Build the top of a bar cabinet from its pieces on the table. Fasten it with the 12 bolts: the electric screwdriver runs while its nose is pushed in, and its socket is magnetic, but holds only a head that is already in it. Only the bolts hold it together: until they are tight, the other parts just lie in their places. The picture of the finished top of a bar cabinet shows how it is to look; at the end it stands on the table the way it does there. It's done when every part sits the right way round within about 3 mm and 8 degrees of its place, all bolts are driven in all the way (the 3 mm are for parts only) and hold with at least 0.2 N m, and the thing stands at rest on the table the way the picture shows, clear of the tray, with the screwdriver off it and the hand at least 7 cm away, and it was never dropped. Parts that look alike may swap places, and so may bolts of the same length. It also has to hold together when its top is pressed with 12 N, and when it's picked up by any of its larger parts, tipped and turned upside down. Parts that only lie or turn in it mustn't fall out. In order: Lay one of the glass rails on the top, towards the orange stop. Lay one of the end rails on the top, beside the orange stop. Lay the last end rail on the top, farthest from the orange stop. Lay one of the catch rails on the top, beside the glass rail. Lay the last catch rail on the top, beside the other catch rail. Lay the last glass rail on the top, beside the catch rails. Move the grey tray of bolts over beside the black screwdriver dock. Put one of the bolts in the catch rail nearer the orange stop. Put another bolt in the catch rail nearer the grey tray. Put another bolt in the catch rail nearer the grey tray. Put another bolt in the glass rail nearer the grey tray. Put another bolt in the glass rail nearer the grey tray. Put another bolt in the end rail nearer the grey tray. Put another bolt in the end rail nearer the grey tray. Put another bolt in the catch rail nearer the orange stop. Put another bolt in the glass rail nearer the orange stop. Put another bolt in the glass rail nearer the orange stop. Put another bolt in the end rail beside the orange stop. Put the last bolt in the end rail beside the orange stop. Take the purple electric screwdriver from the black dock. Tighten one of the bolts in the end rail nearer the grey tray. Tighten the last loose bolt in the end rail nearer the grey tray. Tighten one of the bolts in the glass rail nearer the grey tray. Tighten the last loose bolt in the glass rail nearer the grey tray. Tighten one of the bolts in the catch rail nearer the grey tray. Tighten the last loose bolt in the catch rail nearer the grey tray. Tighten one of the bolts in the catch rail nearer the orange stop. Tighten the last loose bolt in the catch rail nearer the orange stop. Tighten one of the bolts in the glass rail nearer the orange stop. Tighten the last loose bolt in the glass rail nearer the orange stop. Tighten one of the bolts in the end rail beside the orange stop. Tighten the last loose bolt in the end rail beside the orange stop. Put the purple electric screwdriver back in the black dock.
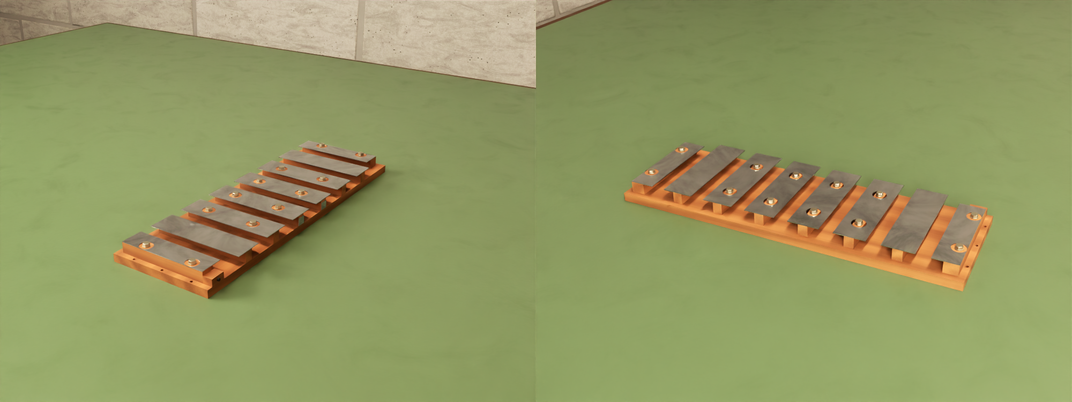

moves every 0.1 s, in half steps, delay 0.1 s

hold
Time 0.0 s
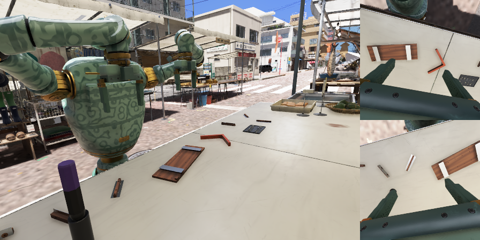C514 R454523395500600500566500575110e387473367 L505517478500600500566500575110e524479546

L498498501
hold
R498498501
L500500500
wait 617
R498488501
R498478501
R499468503
R501462502
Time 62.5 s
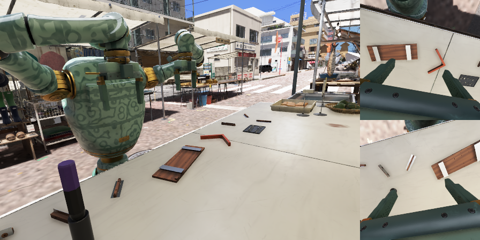C514 R453520395500600500566500576110e387472367 L505517478500600500566500575110e524479546

R499466503
R499474503
R499486503
hold
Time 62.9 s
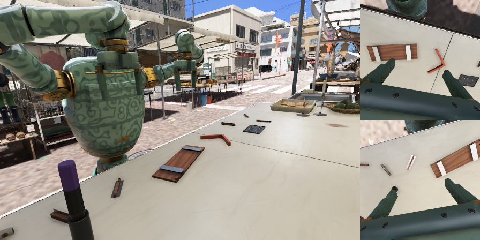C514 R453513396500600500566500575110e387468369 L505517478500600500566500575110e524479546

hold
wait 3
R500500500502500499500
R501500504503502497500
R502500506507504495500e492504497
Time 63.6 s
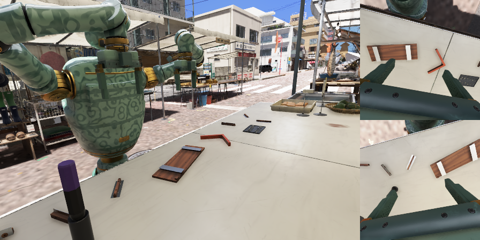C514 R454513396500600500566500575110e387468369 L505517478500600500566500575110e524479546

R506500509512504493500
R509498512515506490500e484508493
R511496513518508486500e480506493
R514494518522510485500e479510491
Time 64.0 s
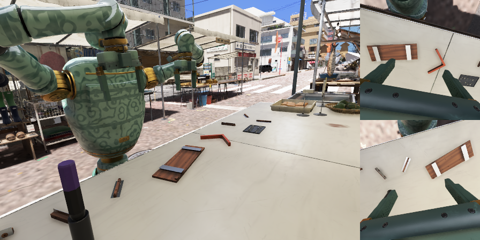C514 R455513398507599510569488572110e384470367 L505517478500600500566500575110e524479546

R515492522528514483500e477514490
R519488527532518483500e477518490
R522482534536522483500e477516490
R524474544543526483500e477514492
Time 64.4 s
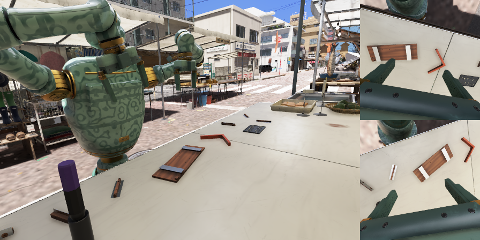C514 R459511402520594527573468561110e380472366 L505517478500600500566500575110e524480546

R524466555549530489500e481512495
R526464565557536497500e490510495
R530456572563540503500e492506497
R527446575569542512500e497502499
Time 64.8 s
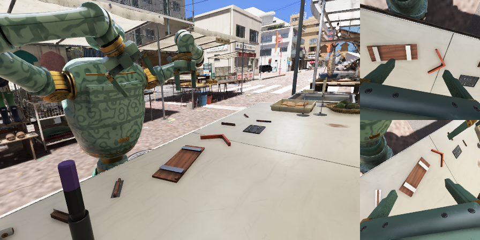C514 R466503416538574555581445519110e376475364 L505517477500600500566500575110e524479546

R526444571575544520500e501504497
R531440563580546529500e502502499
R531438552587548535500e502502499
R538436537592550541500
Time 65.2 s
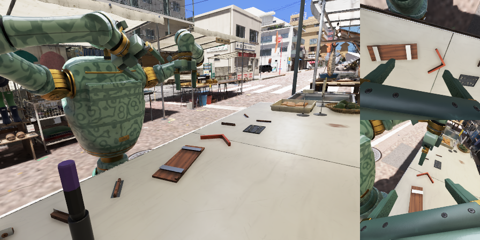C514 R472491431550544574586466462110e377475365 L505517478500600500566500575110e524479546

R540438521594550547500
R543452505597550554500e503502501
R548464485600552557500
R551476467602554563500
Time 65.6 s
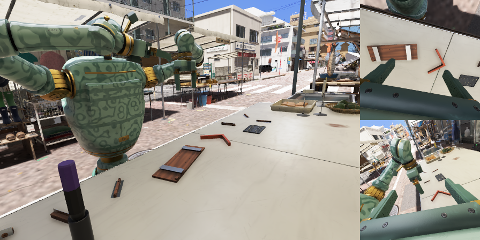C514 R482479433569513571562539432110e378475365 L505517478500600500566500575110e524480545

R547486451604554562500
R545498435607558563500
R540508416606560561500
R533516403606562555500
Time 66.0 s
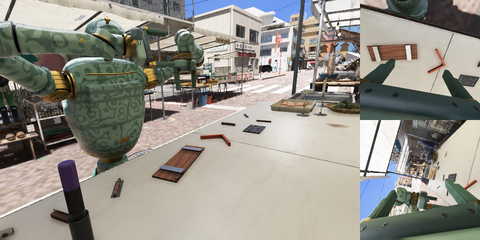C514 R493477421591505542505597477110e378473366 L505517478500600500566500575110e524480545

R519524396608566550500e494490502
R503538398604568547500
R487548406601570544500
R473560416596572542500
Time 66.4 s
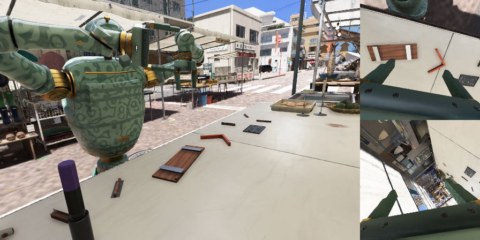C514 R496483401598520508479584551110e377471366 L505517478500600500566500575110e524479546

R461562427591572540500
R446564446584572538500
R435562461577572536500e494486507
R431558473570570535500e496492506
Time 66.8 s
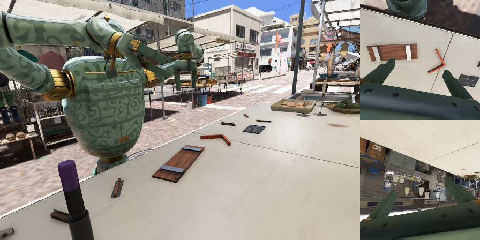C514 R486498384581556481510518598110e374469367 L505517478500600500566500575110e524479546

R427552484563568535500e496490506
R425544495554564534500e498488505
R423534507548560535500e498488505
R423530513541556533500e498490505
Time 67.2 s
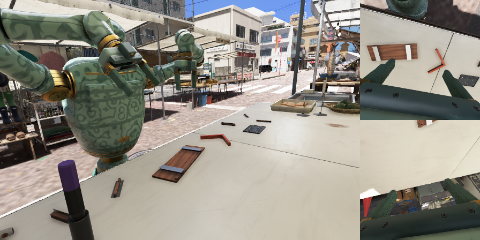C514 R472508381557580479552485584110e373467368 L505517477500600500566500575110e524479546

R430522514534550532500e498492505
R435512515531546529500e498492505
R440506517526542528500e500492504
R445502518519536527500e500492504
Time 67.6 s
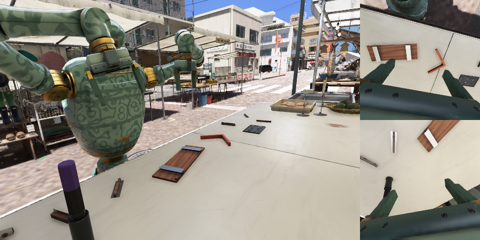C514 R455513384526596488586482548110e371466369 L505517478500600500566500575110e524479546

R451500517516532524500e499494503
R459498516514528520500
R465496514511522517500e499494503
R470496512508516514500
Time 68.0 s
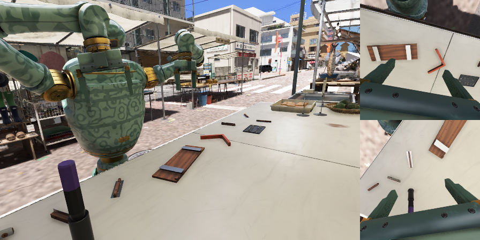C514 R446514388510599495596492527110e371464369 L505517478500600500566500575110e524479546

R478496509506514510500e500500500
R483496507504510509500
R489498504502506506500
hold
